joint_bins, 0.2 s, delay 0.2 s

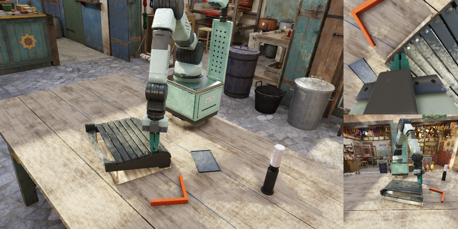R joints -21 45 7 112 -9 13 -7, 431 201 115, 15 13 -98, 66 -75 0, 6. Camera 998 838 713, -63 -62 -47, -71 70 5

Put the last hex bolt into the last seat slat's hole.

113 128 114 128 141 127 151 9
